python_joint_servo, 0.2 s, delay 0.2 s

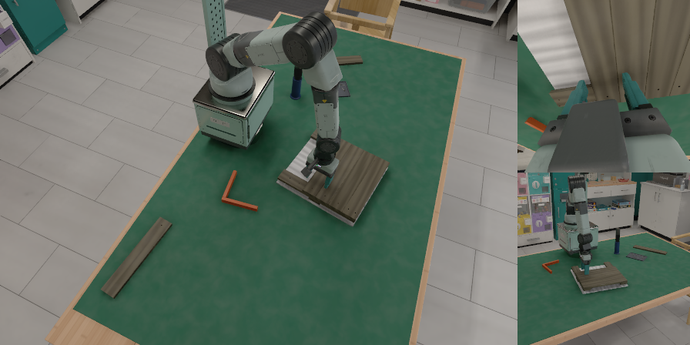R joints 22 49 8 121 -30 12 -67, 378 -137 59, -1 0 -100, 98 -19 -1, 66. Camera 463 -848 1108, -23 51 -83, 91 41 0
arm.servo_j([0.389, 0.854, 0.137, 2.113, -0.525, 0.214, -1.165])
arm.gripper.move(0.066)

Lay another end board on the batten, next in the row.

arm.servo_j([0.219, 0.809, 0.095, 2.207, -0.488, 0.152, -1.052])
